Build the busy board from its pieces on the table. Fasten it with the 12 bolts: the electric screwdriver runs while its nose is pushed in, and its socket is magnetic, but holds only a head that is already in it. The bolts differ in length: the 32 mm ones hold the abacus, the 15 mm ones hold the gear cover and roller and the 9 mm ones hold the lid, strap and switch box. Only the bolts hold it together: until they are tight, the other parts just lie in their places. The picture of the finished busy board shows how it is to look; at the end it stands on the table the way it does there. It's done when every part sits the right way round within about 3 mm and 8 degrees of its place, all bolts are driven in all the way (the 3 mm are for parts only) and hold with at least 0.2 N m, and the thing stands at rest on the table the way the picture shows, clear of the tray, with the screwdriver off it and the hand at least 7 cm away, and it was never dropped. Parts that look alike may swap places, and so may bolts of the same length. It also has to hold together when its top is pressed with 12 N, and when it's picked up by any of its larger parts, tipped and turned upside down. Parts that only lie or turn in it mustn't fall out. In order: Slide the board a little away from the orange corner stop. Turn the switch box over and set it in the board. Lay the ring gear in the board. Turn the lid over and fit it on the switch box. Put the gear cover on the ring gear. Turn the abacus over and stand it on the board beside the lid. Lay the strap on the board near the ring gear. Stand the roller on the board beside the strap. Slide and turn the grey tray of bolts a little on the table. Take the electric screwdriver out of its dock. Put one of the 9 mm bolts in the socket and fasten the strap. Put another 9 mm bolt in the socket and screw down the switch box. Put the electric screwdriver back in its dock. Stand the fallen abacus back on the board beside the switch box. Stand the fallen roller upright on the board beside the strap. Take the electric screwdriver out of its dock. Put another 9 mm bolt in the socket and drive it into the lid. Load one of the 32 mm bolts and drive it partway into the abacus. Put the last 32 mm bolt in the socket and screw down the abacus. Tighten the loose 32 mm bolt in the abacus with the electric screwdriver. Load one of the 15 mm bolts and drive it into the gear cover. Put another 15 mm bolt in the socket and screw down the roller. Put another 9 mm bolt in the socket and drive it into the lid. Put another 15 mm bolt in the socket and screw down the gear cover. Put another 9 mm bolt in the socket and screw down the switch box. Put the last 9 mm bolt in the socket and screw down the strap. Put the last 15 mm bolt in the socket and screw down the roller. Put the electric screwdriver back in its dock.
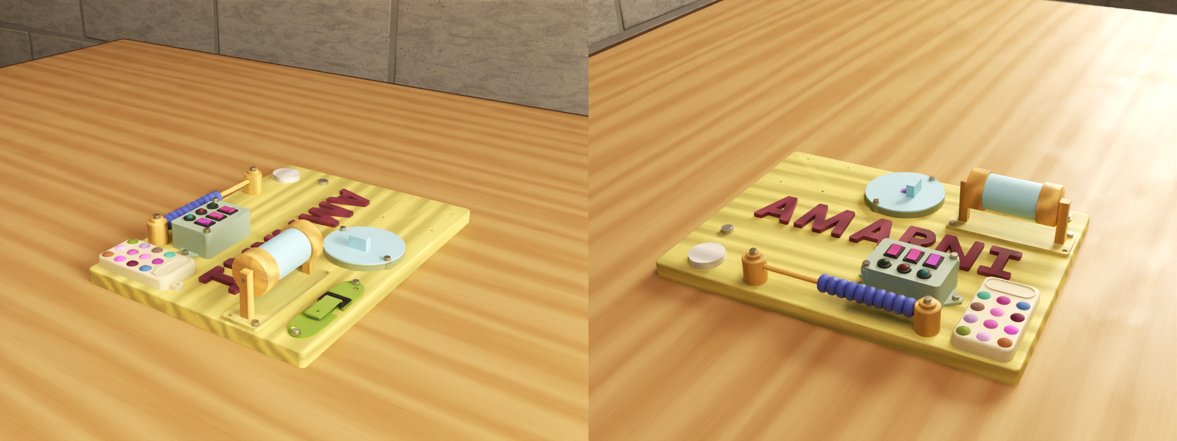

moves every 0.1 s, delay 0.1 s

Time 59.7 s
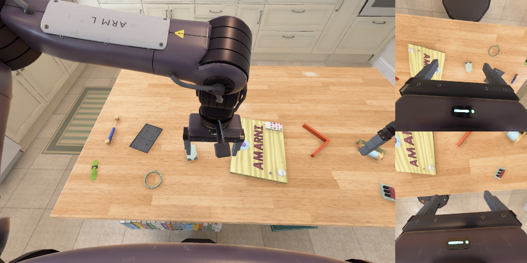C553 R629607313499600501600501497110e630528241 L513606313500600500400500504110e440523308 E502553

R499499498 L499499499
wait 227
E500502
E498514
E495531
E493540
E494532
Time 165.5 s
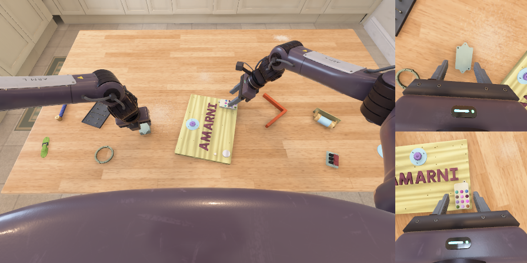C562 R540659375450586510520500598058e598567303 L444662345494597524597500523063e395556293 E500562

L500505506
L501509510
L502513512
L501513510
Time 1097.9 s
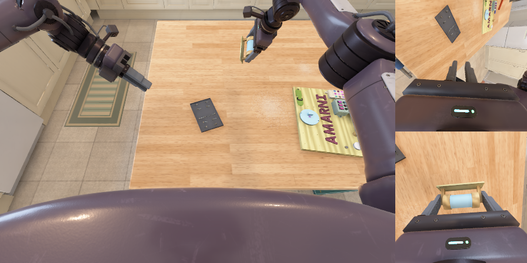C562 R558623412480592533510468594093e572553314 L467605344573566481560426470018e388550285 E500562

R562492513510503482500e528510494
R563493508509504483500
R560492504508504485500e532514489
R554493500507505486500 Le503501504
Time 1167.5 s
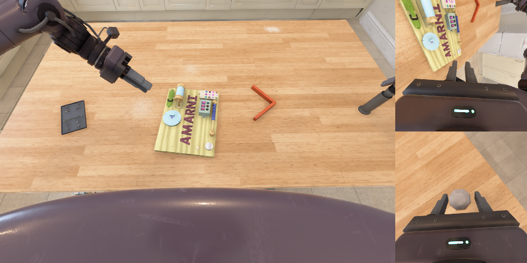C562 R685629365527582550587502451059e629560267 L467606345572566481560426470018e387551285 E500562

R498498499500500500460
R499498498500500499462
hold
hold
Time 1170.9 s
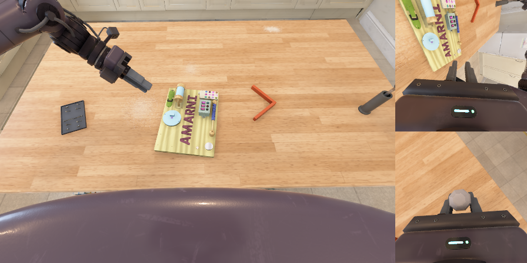C562 R684615366528581551587501451034e630556265 L467606345572566481560426470018e387551285 E500562

R499465499
R499472498
R499479498
R499487498
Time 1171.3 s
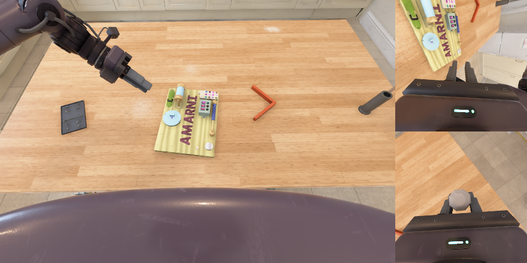C562 R684601365528581551587501450034e630552266 L467606345572566481560426470018e387551285 E500562

R498494499
hold
hold
hold
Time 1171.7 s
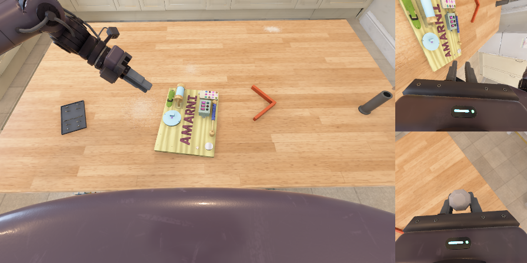C562 R684598366528581551587501450034e630552266 L467606345572566481560426470018e387551285 E500562

hold
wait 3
B500505500
B500516501
B500532502
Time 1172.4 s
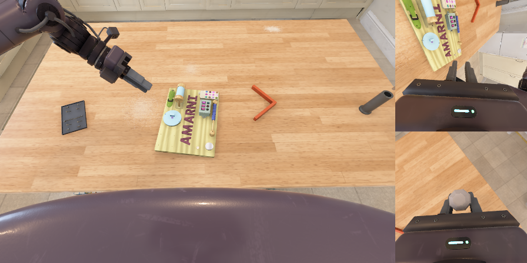C562 R684599366528581551587502450034e630552266 L466606345572567481560426470018e386551285 E500562

B501545503
B501553504
B501555504
B500552503
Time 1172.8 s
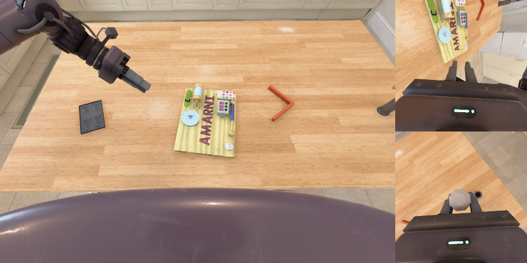C562 R683598366528581551587501451034e634552266 L466607345573566481560426470018e390551285 E500562

B500543502
B500530502
B500515501
hold
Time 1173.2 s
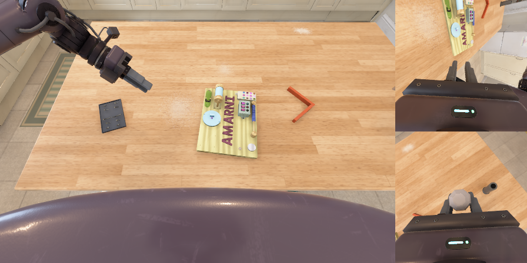C562 R685597365529581551587501450034e633552266 L467606345573566481560426470018e390551285 E500562

hold
hold
hold
hold
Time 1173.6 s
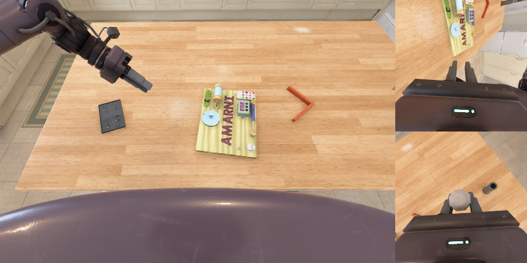C562 R684599365528581551587502450034e629552266 L467606345572567481560426470018e386551285 E500562

hold
hold
hold
hold
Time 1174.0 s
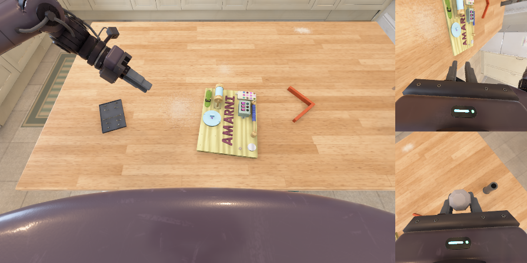C562 R684598365528581551587501450034e630552266 L467606345572566481560426470018e387551285 E500562

hold
hold
hold
hold
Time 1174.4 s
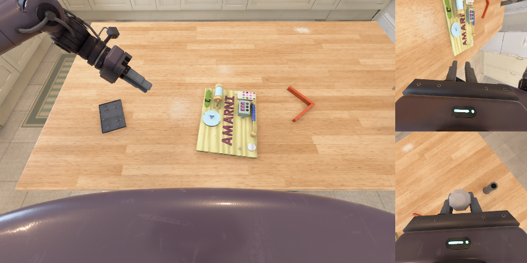C562 R684598366528581551587501450034e630552266 L467606345572566481560426470018e387551285 E500562

hold
hold
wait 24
R493497498499499500500 L496501499501501501500
R486497498499497500500 L492504500502502502500
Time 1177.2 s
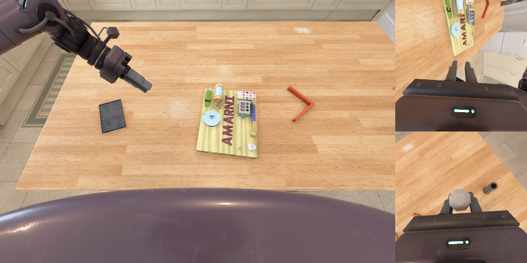C562 R684598366528581551587501450034e630552266 L467606345572566481560426470018e387551285 E500562

R476497499497493499500 L486508500504503504500
R466498498495490499500 L481513500507504505503
R458497499495488500500 L476516501508506506500
R452497498494487500500 L473518501508507508500
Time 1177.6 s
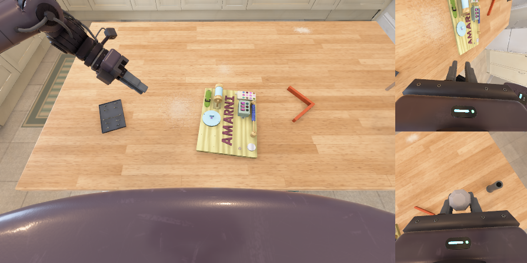C562 R675598366524583550591498459034e630552264 L461610345568571482562431462018e387550285 E500562

R449498498494486500500 L473518502509507508495
R448500499494485500500 L472519502509508508494
R449499499494485500500 L472520501508508508500
R449498500495485500500 L473519501508508509500
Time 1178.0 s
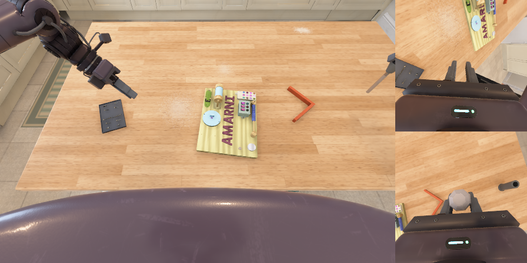C562 R654598365514588546598495479034e631552264 L450618346557581485564445447021e387549284 E500562

R450498499496485501500e496498510 L473519502507508509495
R450498498496485501500e496493510 L474519502507508508500e503497504
R450499498496485501500e497490510 L474519502507509508500
R451500497496485501500e496490511 L473520501507509509500
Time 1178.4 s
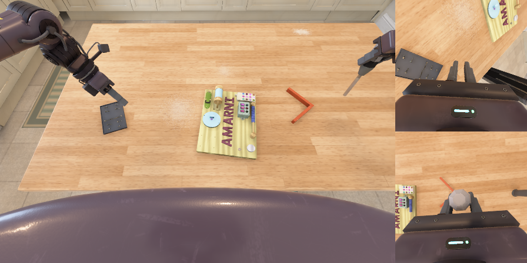C562 R633601365504591542600495502034e630554266 L439630348545589488563459434014e387550285 E500562

R451497497496485501500e495491512 L473518503507509509500
R450497498497485501500e494490514 L473518502506509509497e502502502
R450498499497485501500e493491515 L473520501505509509500
R452496499498485501500e491489516 L473518502505509509500
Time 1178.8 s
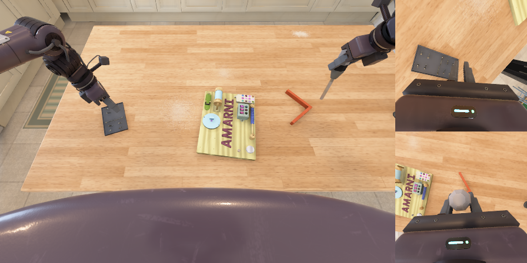C562 R611603364493593536597497525034e629551270 L427640349531595491557474422011e387551285 E500562

R451496499498484502500e491485516 L473517503505509509500e503500503
R452499499498484502500e490484516 L472518502505509509500
R452498499499484502500e489481516 L473516503505510509500
R452498498499485502500e487481515 L474519501504510510503
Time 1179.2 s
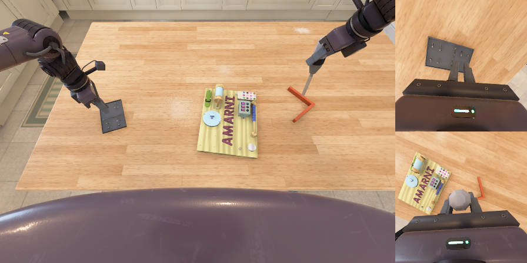C562 R590599364483594530588500547034e626541276 L416644350517598495548488413011e387549285 E500562

R452497498499485503500 L476517502503509509500
R452497498500485503500e486492519 L478515501503508508500
R451498499500485503500 L484510501502506506500
R450498498501485503500 L490506500502504504503
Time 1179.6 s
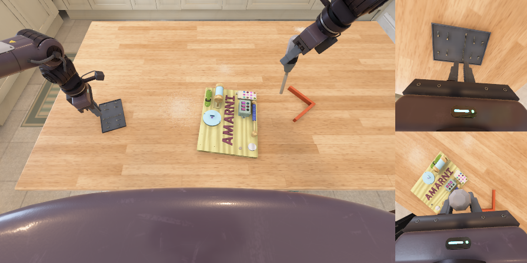C562 R569598364474593524575504566034e621535282 L405652351503600498536497407011e388550285 E500562

R450497498501485504500 L495503499501502502495
R450495498501485504500e479496521
R450495499501485504500
R452496498502485504500
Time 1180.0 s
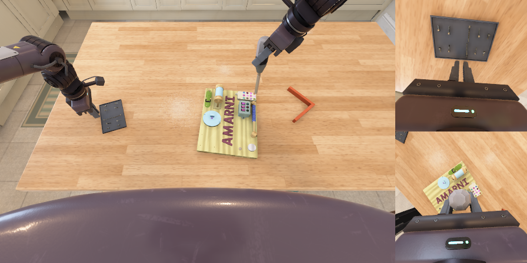C562 R547598364464592518557507582034e613534291 L402654352500600500533500405009e388550286 E500562

R453497497502485504500 L500499499
R453497497502485505500
R453498497503485505500e476499518
R453498496503486505500
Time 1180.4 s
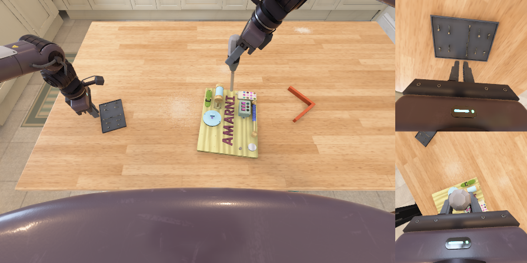C562 R526597364455589510536507593034e604533299 L402654352500600500533500406009e388550286 E500562

R452498497504486505500
R452498499504486506500
R456497499503487506500
R462497499503488505500
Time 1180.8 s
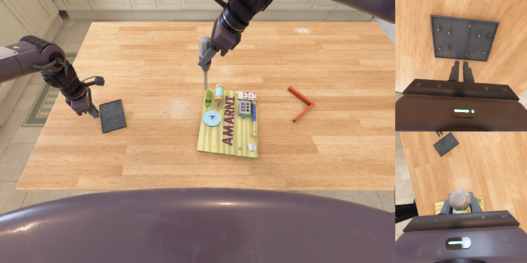C562 R505597363447585504515505599034e593535306 L402654352500600500533500406009e388550286 E500562

R472497498503491504500e478499508
R482497498502495503500
R492497499501498502500
R498498499501499501500
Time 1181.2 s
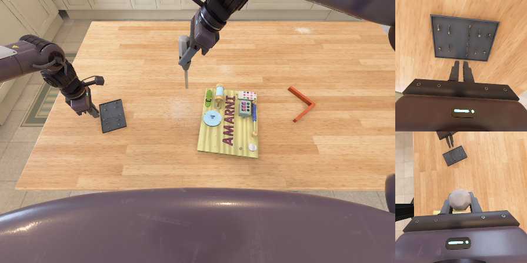C562 R491596363442581499501502600034e585534309 L402654351500600500533500406009e389550285 E500562

hold
R502498498
hold
hold
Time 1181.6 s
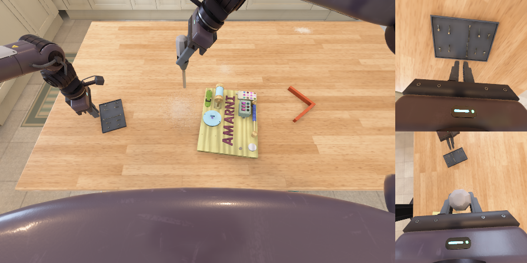C562 R490596363441581499500501600034e584534310 L402654352500600500533500406009e388550285 E500562

hold
hold
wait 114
L503499495
L506500489
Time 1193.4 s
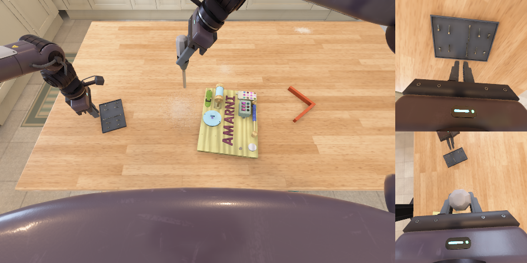C562 R490596363441581499500501600034e584534310 L402654351500600500533500406009e388550285 E500562

L509501482500500501500
L513502474
L514502472
L511502478
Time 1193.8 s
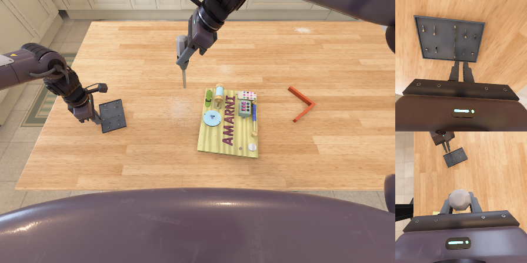C562 R490596363441581499500501600034e584534310 L407655343499600500533500405009e385550281 E500562

L507501487
L503500494
hold
hold
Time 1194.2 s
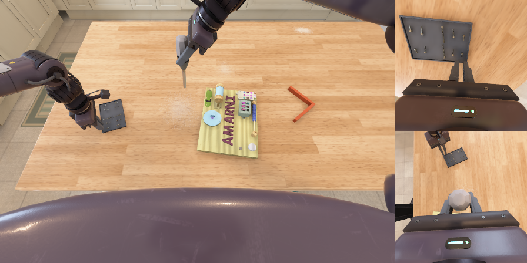C562 R490596364441581499500501600034e584534310 L409655338499600500533500406009e383551278 E500562

L501499499
hold
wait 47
L501500499501500498500
L501501500502500496500
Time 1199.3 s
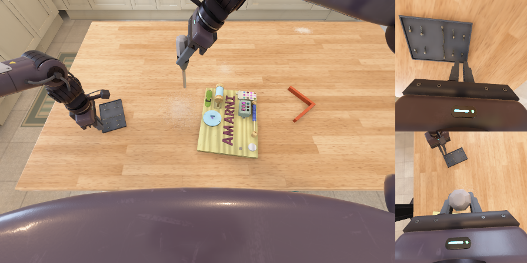C562 R490596363441581499500501600034e584534310 L409656339499600500533500405009e383551278 E500562

L502502500503500492500
L503503501504500489500
L503503502505500488500
L503502503505499488500
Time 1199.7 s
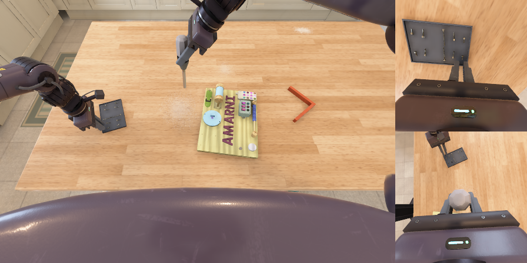C562 R490596363441581499500501600034e584534310 L410657339513599505533500406009e381552273 E500562

L503502502503499490500
L502503500502500494500
L501503500
L501502499501500499500e502498505
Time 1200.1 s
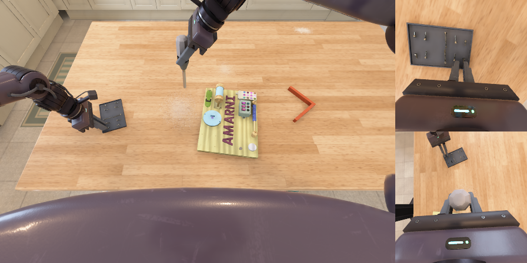C562 R490596364442581499500501600034e584534310 L410659340525597509534500406009e379553270 E500562

hold
L501501498
hold
L502499497
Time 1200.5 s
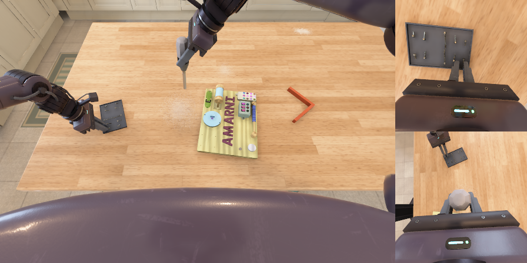C562 R490597364441581499500501600034e584535310 L411661340525596509533500406009e379554270 E500562

hold
L501498497
L501499498499500504500
L501500498497500508500
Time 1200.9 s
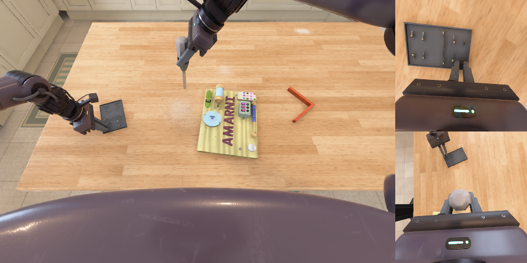C562 R490597363441581499500501600034e585535310 L411661340525596509534501406009e379554269 E500562

L501501498496500510500
L501501498496500512500
L502501498495500512500
L502501499495500512503
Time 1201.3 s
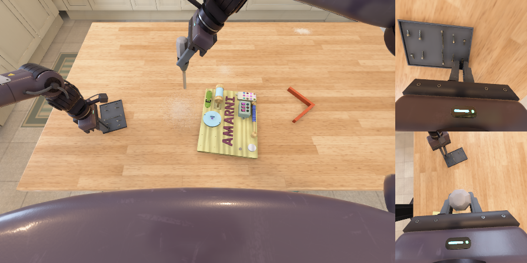C562 R490597363441581499500501600034e584535310 L411662339508600504533501406009e382553275 E500562

L501500499497500508503
L501500499499500503503
L501500498500500500503
L501500498500500500503
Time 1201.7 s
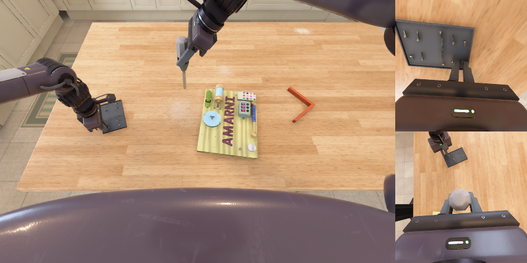C562 R490597363441581499500501600034e584535310 L411662340499600500533500406011e385553281 E500562

L501500497500500500496
hold
hold
hold
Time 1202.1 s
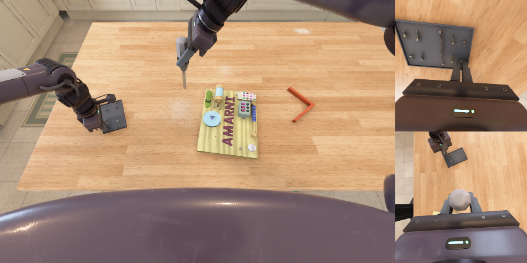C562 R490597363441581499500501600034e584535310 L411662339499600500533500406004e385553281 E500562

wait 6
L501499499
hold
L502499500
hold
L503500500
L503500500500500500495
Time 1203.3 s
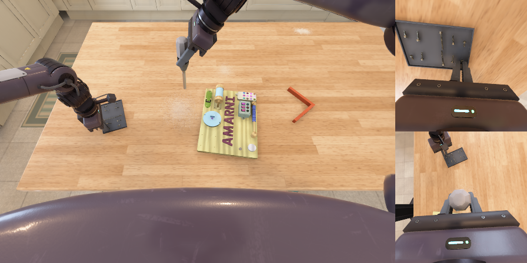C562 R490597363441581499500501600034e584535310 L411662340499600500533500406004e385553281 E500562

hold
L502500499
hold
hold
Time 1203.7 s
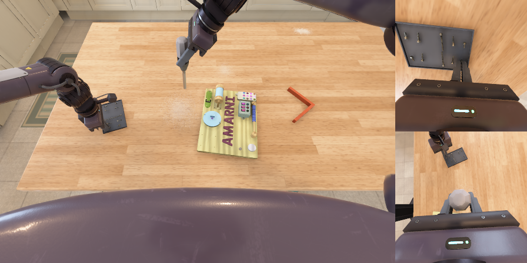C562 R490597364441581499500501600034e584535310 L412662340499600500533500406002e385553281 E500562

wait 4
L501499499
L501498499
L501494499
L501489498
L504485499502499499500
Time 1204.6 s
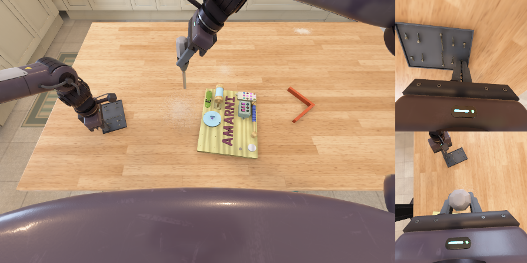C562 R490597363441581499500501600034e584535310 L412661340499600500533500406002e385553281 E500562

L509484502504498497500
L519485506508496494500
L530488509513493492500
L538491511517491489500
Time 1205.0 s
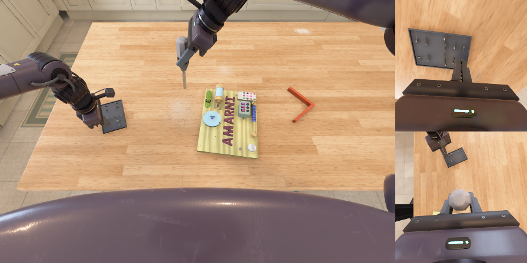C562 R490597363441581499500501600034e584535310 L416655341504600506536505407002e383552277 E500562

L543493513520490485500
L546494514521489483500
L547494513520490483500
L549493513520490482500
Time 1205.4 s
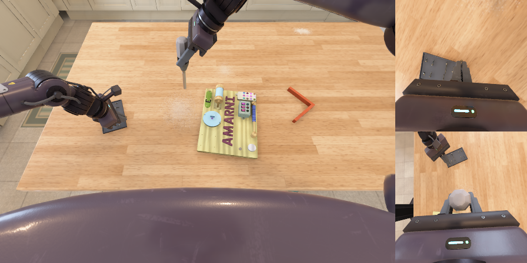C562 R490597363441581499500501600034e584535310 L434652347520592535552520417002e379555268 E500562

L548493513520491480500e501512502
L547493511519492480500
L546492511519492480500
L545492510519493479500
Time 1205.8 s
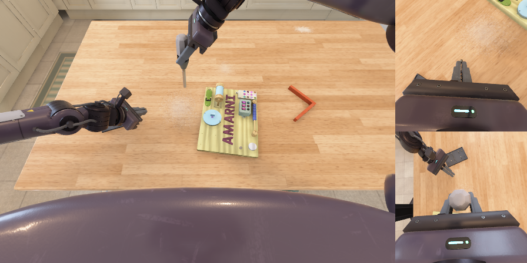C562 R490595363442581499500501600034e584534310 L454647353536570562569524432002e379557268 E500562

L544492510518494478500
L545492510518495478500
L545492509518496478500
L542492508517497479500
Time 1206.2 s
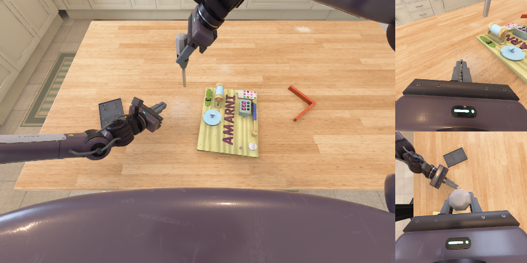C562 R490595364442581499500501600034e584534310 L473643358547537580582516445002e386571277 E500562

L538492507515498481500
L530493504512498485500
L520495501508499490500
L510497500
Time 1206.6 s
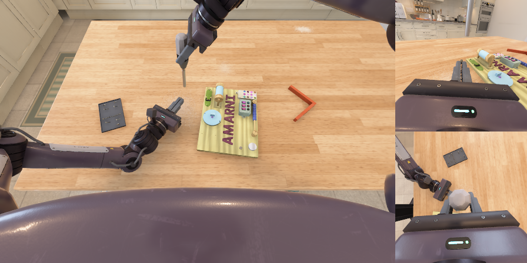C562 R490595363441581499500501600034e584534310 L489640362550505587587503450002e401589283 E500562

L504499499501500499500
hold
L500499499
hold
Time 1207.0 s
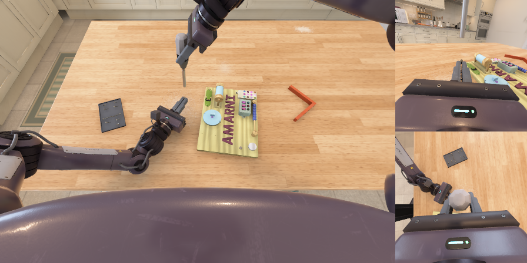C562 R490595364441581499500501600034e584534310 L491640362549500587587501451002e404592284 E500562

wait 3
L500499499500500500509
L501499500
L502499501
L503499503
L503498504
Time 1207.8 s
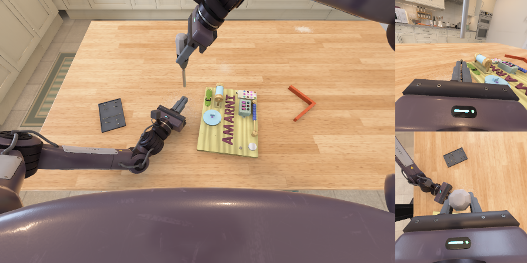C562 R490595364441581499500501600034e584534310 L492640363549500587587501451002e404592284 E500562

L503498504501500500509
L504499503
L503499502500500500509
L502499501
